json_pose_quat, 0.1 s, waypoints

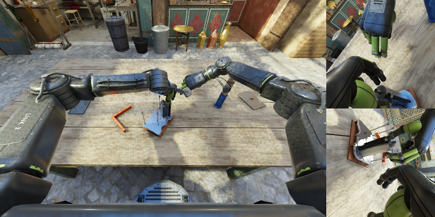R 610 -133 120, 41 30 -86, -46 89 9, 58, tips 15 10 124, 24 83 126, 7 83 125, -10 41 66, -21 39 60. L 512 -35 137, 4 3 -100, -92 39 -3, 34, tips 15 -20 125, 23 -69 125, 6 -69 125, -10 -40 65, -21 -39 59. Base. Head 0 50. Camera 101 -1 567, 64 0 -77, 0 -100 0
{"right": {"position": [0.610, -0.133, 0.120], "rotation": [0.243, -0.217, 0.940, 0.102], "gripper": 0.058, "thumb": [0.015, 0.010, 0.124], "index": [0.024, 0.083, 0.126], "middle": [0.007, 0.083, 0.125], "ring": [-0.010, 0.041, 0.066], "little": [-0.021, 0.039, 0.060]}, "left": {"position": [0.512, -0.035, 0.137], "rotation": [0.023, -0.551, 0.834, 0.000], "gripper": 0.034, "thumb": [0.015, -0.020, 0.125], "index": [0.023, -0.069, 0.125], "middle": [0.006, -0.069, 0.125], "ring": [-0.010, -0.040, 0.065], "little": [-0.021, -0.039, 0.059]}, "base": [0.000, 0.000, 0.000], "head": [0.001, 0.872]}

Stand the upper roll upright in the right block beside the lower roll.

{"right": {"thumb": [0.015, 0.009, 0.124], "index": [0.024, 0.084, 0.126], "ring": [-0.010, 0.041, 0.065], "little": [-0.021, 0.038, 0.059]}, "left": {"position": [0.513, -0.034, 0.152], "rotation": [0.023, -0.553, 0.833, 0.002], "gripper": 0.031, "thumb": [0.015, -0.024, 0.125], "index": [0.023, -0.069, 0.126]}, "head": [0.007, 0.872]}
